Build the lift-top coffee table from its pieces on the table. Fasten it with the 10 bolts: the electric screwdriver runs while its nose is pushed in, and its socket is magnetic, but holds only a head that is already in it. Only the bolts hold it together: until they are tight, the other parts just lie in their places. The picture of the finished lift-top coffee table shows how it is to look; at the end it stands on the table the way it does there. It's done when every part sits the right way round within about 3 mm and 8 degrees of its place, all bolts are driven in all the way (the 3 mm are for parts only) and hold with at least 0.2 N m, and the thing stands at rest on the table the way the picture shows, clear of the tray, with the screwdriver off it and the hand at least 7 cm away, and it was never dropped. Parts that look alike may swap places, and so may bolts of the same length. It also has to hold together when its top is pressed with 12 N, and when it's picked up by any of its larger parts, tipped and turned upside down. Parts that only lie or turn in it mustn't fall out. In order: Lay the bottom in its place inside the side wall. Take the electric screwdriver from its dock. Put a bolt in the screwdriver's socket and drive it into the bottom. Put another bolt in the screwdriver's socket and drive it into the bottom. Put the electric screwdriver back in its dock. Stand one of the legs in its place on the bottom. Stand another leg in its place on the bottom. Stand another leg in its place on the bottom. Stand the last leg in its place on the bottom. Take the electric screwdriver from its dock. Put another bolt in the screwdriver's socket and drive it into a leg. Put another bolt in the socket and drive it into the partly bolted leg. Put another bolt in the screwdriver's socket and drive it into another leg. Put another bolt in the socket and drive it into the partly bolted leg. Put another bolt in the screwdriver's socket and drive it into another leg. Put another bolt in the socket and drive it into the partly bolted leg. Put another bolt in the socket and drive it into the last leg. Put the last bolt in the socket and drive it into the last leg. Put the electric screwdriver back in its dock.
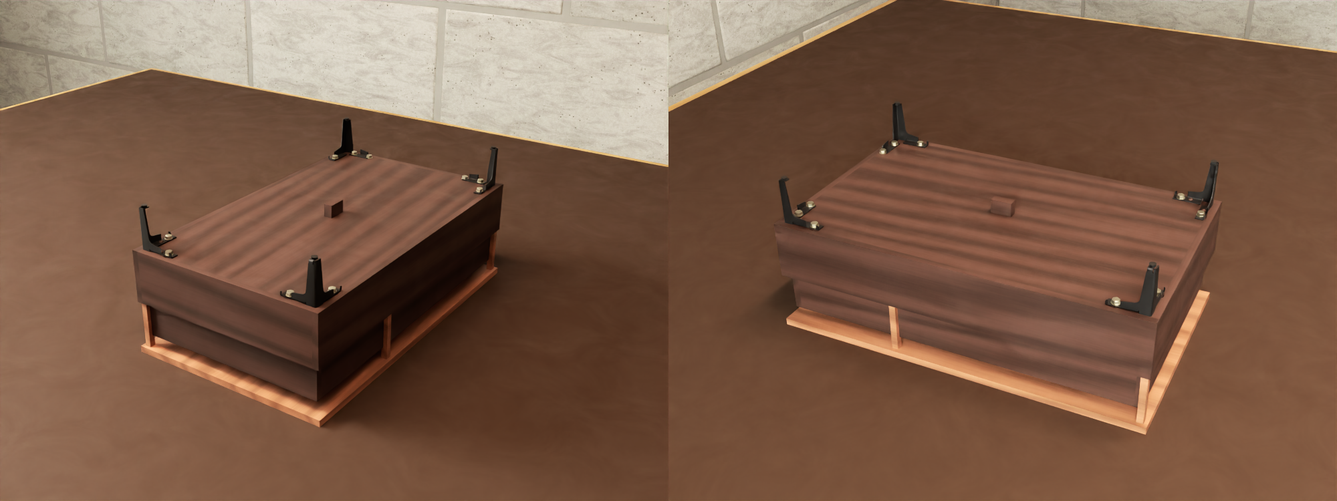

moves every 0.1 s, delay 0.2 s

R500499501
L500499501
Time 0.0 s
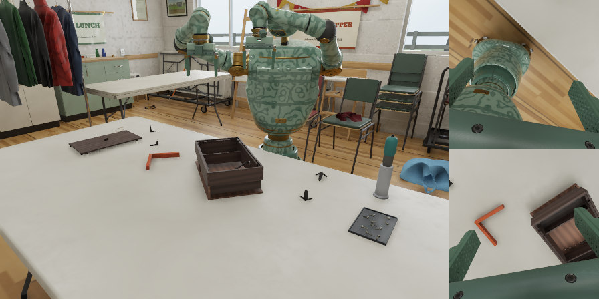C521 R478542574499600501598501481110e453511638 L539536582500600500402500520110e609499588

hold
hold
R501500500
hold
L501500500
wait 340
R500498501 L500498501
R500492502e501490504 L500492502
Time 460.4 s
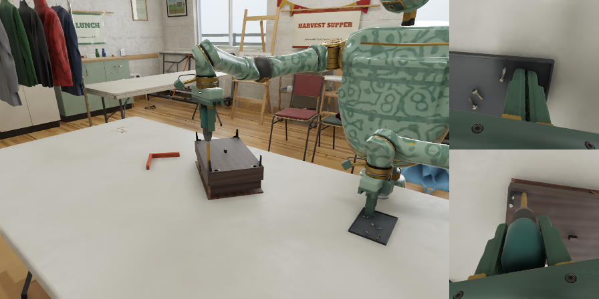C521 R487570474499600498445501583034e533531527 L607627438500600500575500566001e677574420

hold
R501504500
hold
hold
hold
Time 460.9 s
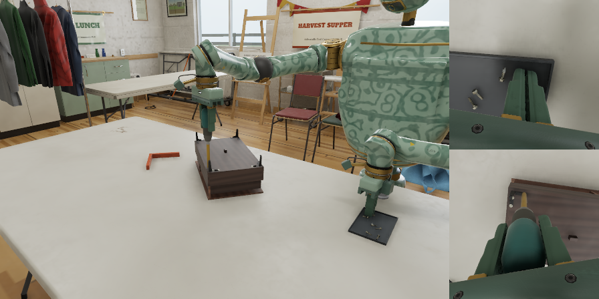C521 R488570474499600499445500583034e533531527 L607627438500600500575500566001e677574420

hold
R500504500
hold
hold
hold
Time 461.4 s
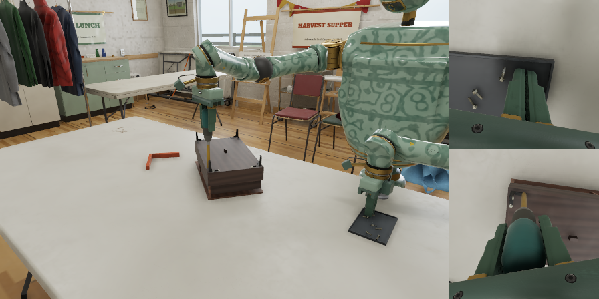C521 R488570474499600499445500583034e533531527 L607627438500600500575500566001e677574420

hold
hold
hold
R500504501
hold
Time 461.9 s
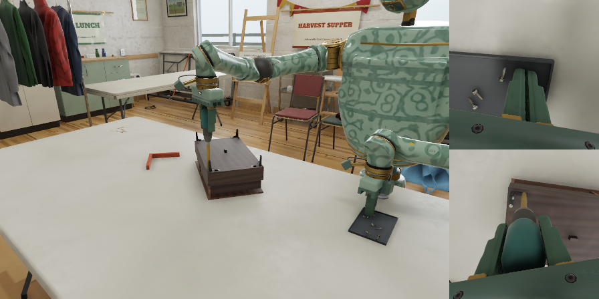C521 R487570474499600499445500583034e534531527 L607627438500600500575500566001e677574420

hold
R501503500
hold
hold
hold
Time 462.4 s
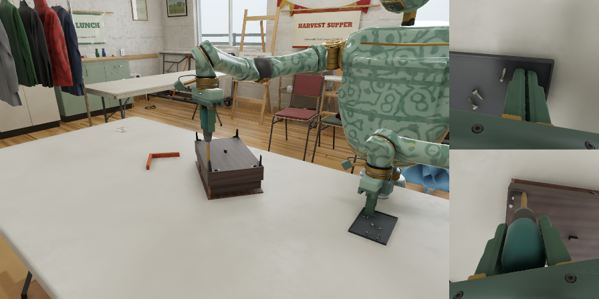C521 R487570474499600498445501583034e533531527 L607627438500600500575500566001e677574420

hold
R500504500
hold
R500504500
hold
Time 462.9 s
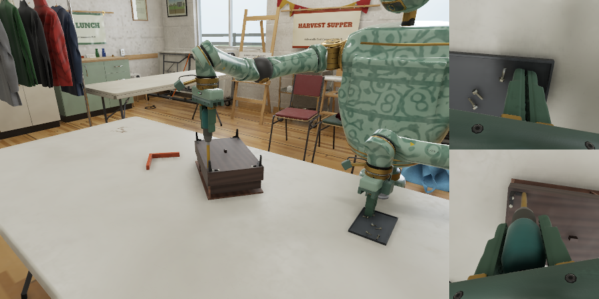C521 R488570474498600499445500583034e533531527 L607627438500600500575500566001e677574420

hold
hold
hold
hold
hold
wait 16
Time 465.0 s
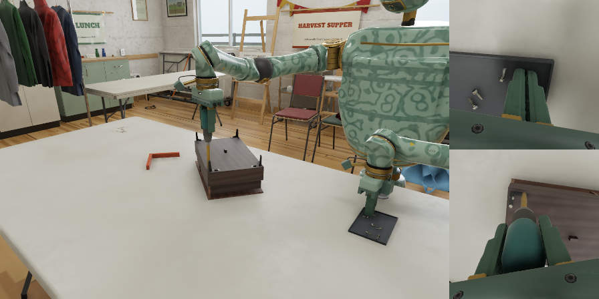C521 R487570474499600499445500583034e534531527 L607627438500600500575500566001e677574420

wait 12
R500503500500498500500
R500502500500496500500
R499491500500496500500
R499475500
R500473500
R501485501
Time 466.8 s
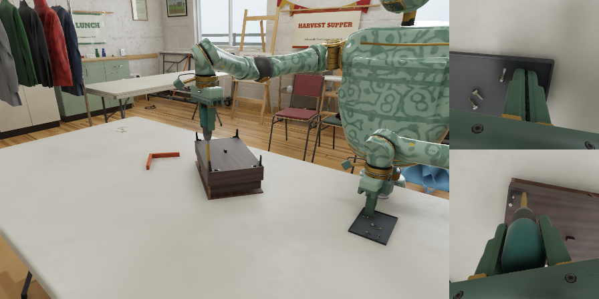C521 R487568474499600499441500581034e534530527 L607627438500600500575500567001e677574420

hold
hold
hold
hold
hold
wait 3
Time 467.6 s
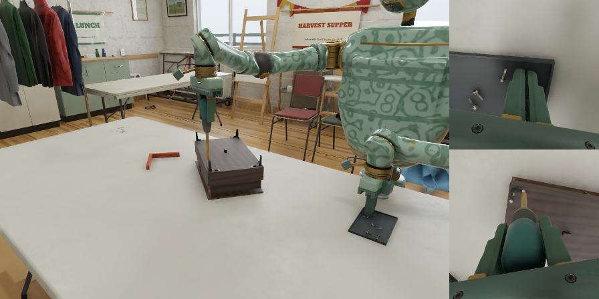C521 R487562474499600499441500581034e533527526 L607627438500600500575500566001e677574420

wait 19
R501497500
R501494500 L500496500
R503491501499501500500 L498492501500498500500
R506488502498504499500 L497487502501495501500
R512487502497507497500 L494484503502490501500
R521487501496512495500 L490484504504483502500e494498500
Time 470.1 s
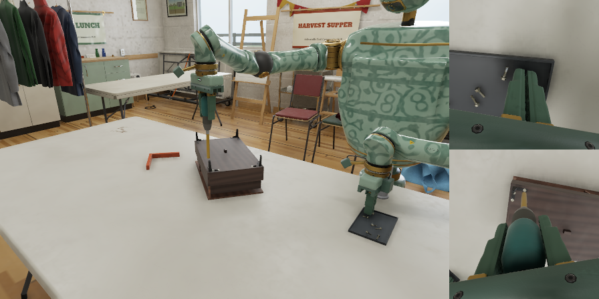C521 R488560474499600498442501582034e533526526 L606625438500600500573500568001e676573419

R528490501495517493500 L487486506506477503500
R532493503494519491500 L485487507507474503500
R535495503494520489500 L484487506507473503500
R536496503494521488500 L483487506508472502500
R536494502495521488500 L483487506509472502500
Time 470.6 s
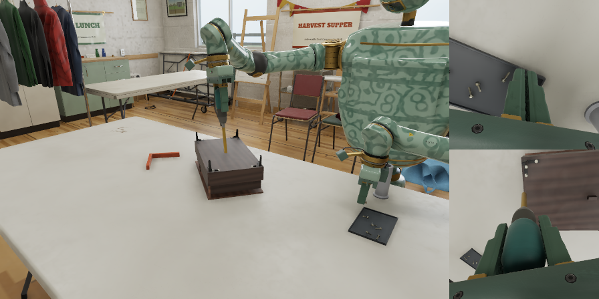C521 R499555474506599488464513592034e530527538 L600617441495600508547496588001e673572419

R536493502495521487500 L484486505509473501500
R537493502496520486500 L485486505509473501500
R538493502496520486500 L486487506509473500500e495500503
R538493502497520486500 L486488506510473499500
R536493502498519485500 L485488505511473499500
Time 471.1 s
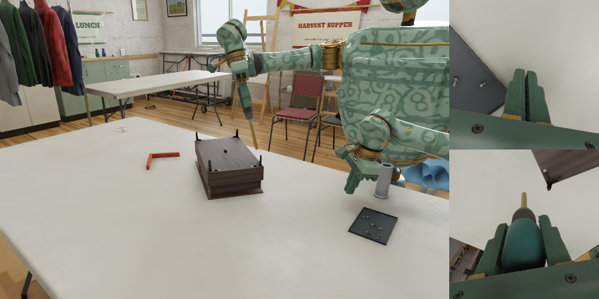C521 R520552474521594472511527596034e529529552 L591610444485597519491479597001e669570419

R534494501498518485500 L485488505512473498500
R531495501498516486500 L485487506512474498500
R526495501499513488500 L485486506512474497500
R517495501499509492500 L485486506513475497500
R509497501499505495500 L485487506513475496500e493500504
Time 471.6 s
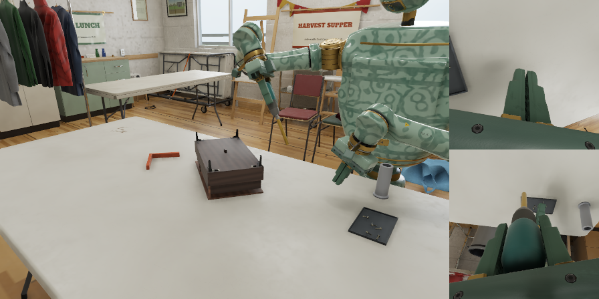C521 R539550475532585459548523585034e529530563 L582603448476592530444462574001e665569420

L485487506514475495500
L485487507514476495500
L484487507514476495500
L484487507515476494500
L485486506516477493500
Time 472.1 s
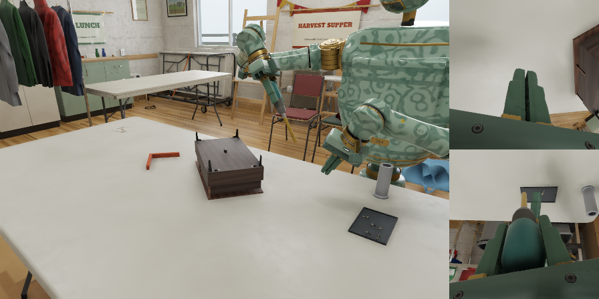C521 R542549475535583456555521581034e530531566 L574596451469586540415456528001e661567422

L485486506516477493500
L484487506516477492500
L484487506516478492500e491499506
L484487506517479492500
L485487506517480491500
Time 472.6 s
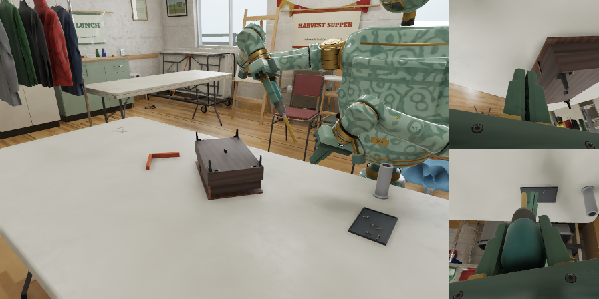C521 R542549475535583456555521581034e530531566 L565589455461578549408469476001e656565423

L486486506516481491500
L487488505514484493500
L491492503510489495500
L496495501506493497500
L499498501
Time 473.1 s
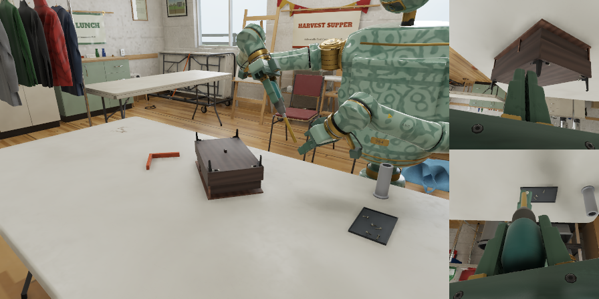C521 R542549475535583456555521581034e530531566 L557583458456570556418494443001e652563426

L500499500
hold
hold
L501499501
hold
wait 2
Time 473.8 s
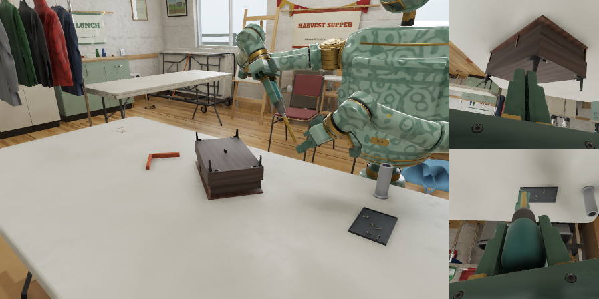C521 R542549475535583456555521581034e530531566 L556582458454568557422500438001e651563426

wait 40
L500499501
L498497501
L497496502
L499496502
L500497501
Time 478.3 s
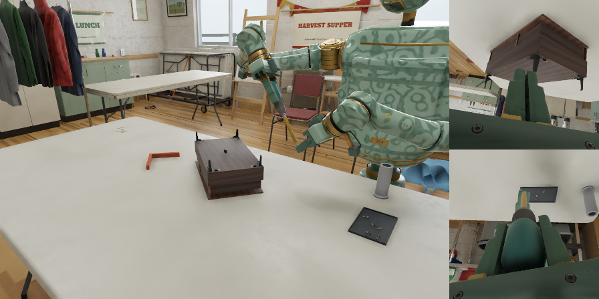C521 R542549475535583456555521581034e530531566 L555581458454568557422500438001e651563426

L499497500
L499497500
L500497500
L501497501
L501498502
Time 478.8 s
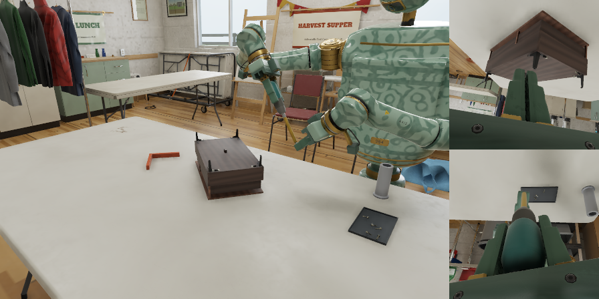C521 R542549475535583455555521581034e530531566 L554580458454568557422500438001e650562426

L499499502
L498499501
L498499500
L501498500
R503499500497493503500 L502498501
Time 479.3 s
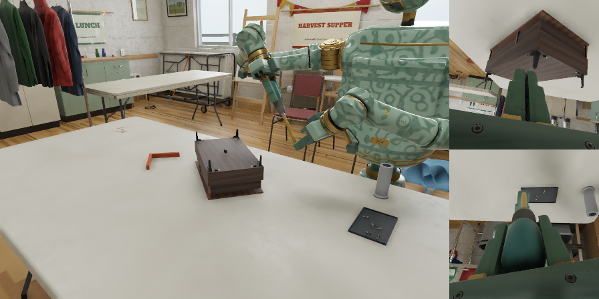C521 R542549475534583456555521581034e530530566 L554580459455569557422500438001e649561426

R502500501491480510500
R502500501487470516500
R502499501485467517500
R502499501485466518500
R502499501485466517500
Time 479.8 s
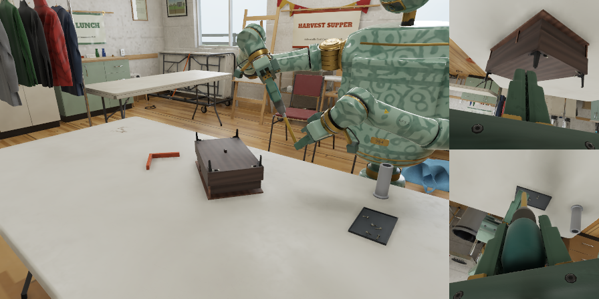C521 R542549475534583455521540589034e530532566 L554579459454568557422500438001e649561426

R501499501485466517500
R501499501485466517500
R501499501488474513500
R501499501496490505500 L500499500
R501499500501503498500 L500498500
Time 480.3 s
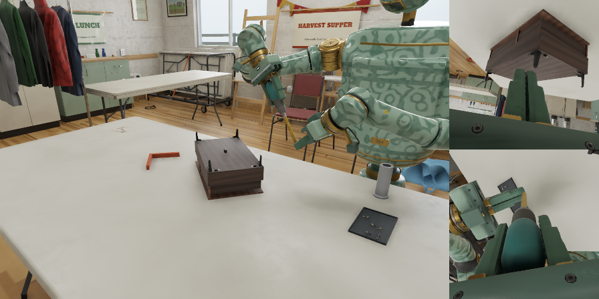C521 R542549475534582454457557570034e531538564 L554579459454568557422500438001e649561426

R501499500503507495500
R501499500503506496500
R502499500502503498500
hold
hold
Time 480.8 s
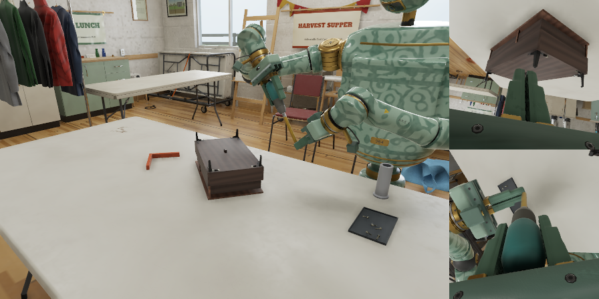C521 R542549475534582454456558569034e531538564 L554579459454568557422500438001e649561426

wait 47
L501499501
L502501500
L501502499500500500515
L501502499500500500511
hold
hold
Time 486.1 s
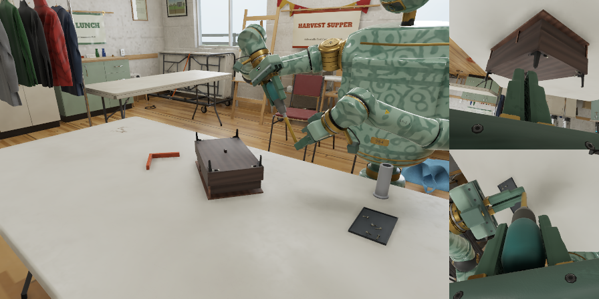C521 R543549475535582454456558569034e531538563 L555580458454568557422500438015e650562426

R500498501 L501498500
R499496501 L502496499
R498495502 L505493495
R497495503501500501500 L510490490499501500500
R494495505504500504500 L515491485496503501497
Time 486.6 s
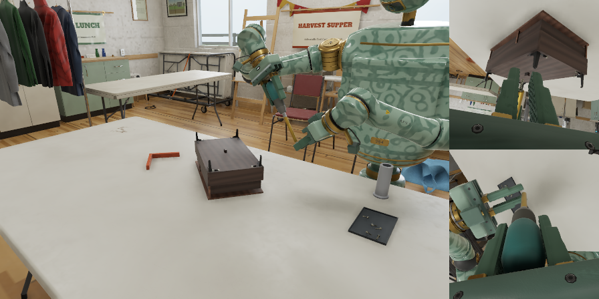C521 R542549475535582454456558569034e531538563 L555579458454568557422500438012e650562426

R491497507508500507500 L518498480491506502506
R489500507511500509500 L520507478486510503500e513501491
R487503506514500512500 L521515478483513504500
R486504507516500514500 L521520478480515504500
R486505507517500514500 L522523478479517503500
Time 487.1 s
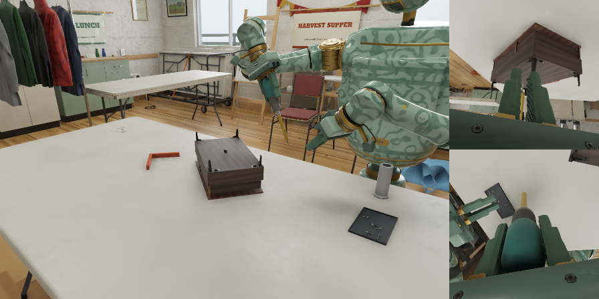C521 R539548478529588462452548574034e529533561 L561577450456572553418491443008e655560420

R486507507516500514500 L522523479480518503500
R488509506513500512500 L522523479480518502500
R491512505509500509500 L522523478480518501500
R495517503506500505500 L522523478481519499500
R498520501503500502500 L522523478482519498500
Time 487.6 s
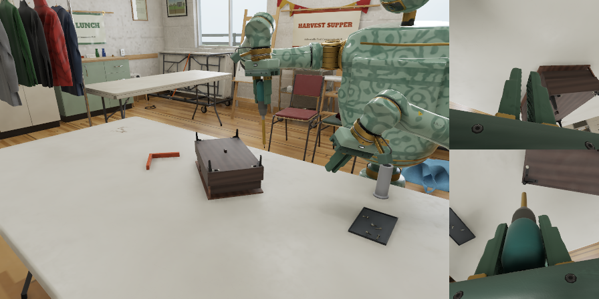C521 R530552482504600493445508583034e528524553 L574590437464587534407468483008e664562416

R499520500501500501500 L522522478482519498500
R500517500 L523521477482520497500
R501513500 L522520477483521496500e511505499
R501508500 L522521477484521495500
R500504500 L521521478484520494500
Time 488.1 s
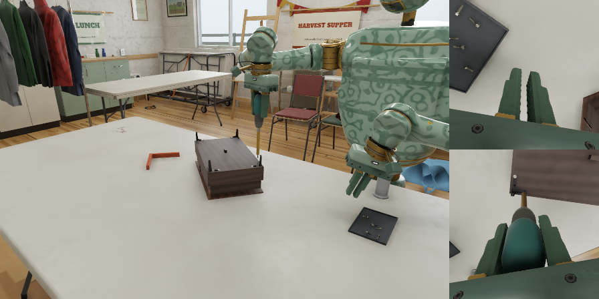C521 R529562482499600499445501583034e529529552 L584602425473595515408470524008e671564413

L520521480485519494500
R501499501 L519521484487518494500
L515520487490514494500
L509520492494508496500
L504518497497503499500
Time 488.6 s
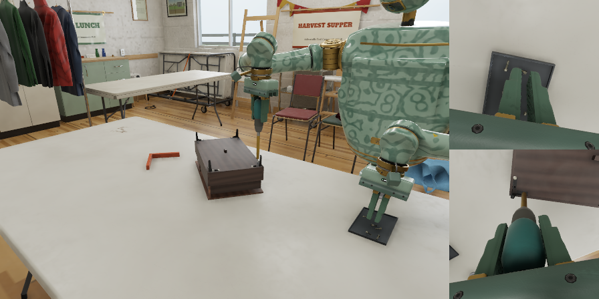C521 R529565482499600498445501583034e529531552 L597615412485599492425494566008e677567413

L500512500499501500500
L499505501
hold
hold
hold
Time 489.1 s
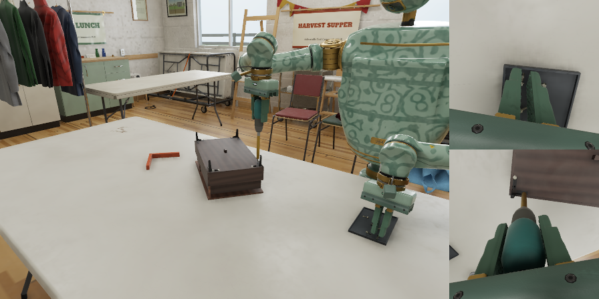C521 R529565482499600498445501583034e529531552 L599623410487598488431500572008e678569415

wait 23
L501500500
hold
hold
hold
hold
hold
hold
hold
hold
hold
hold
hold
hold
hold
hold
hold
R501500501
hold
R501500502
R501500502
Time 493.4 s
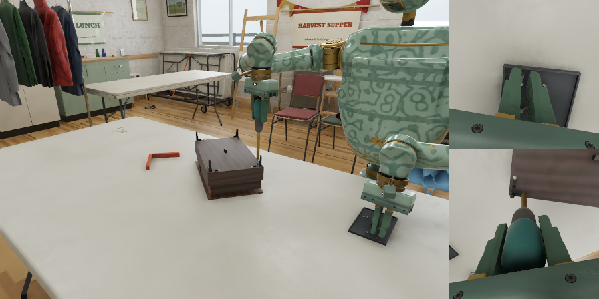C521 R529566482499600498445501583034e529531552 L599623410487598488431500572008e678569415

R501502501
R501503500
R501502500
hold
hold
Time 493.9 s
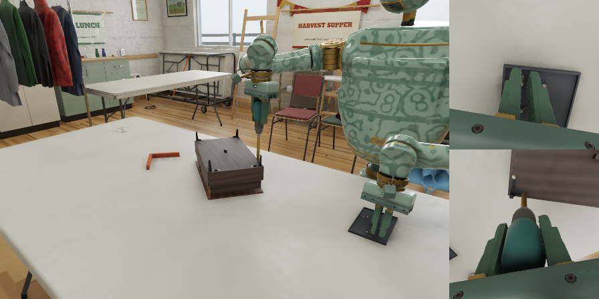C521 R529567483499600498445501583034e529532553 L599623410487598488431500572008e678569415

hold
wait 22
L500500500
R500501501 L500503500
R500503501 L500506500
R500503501 L500506500
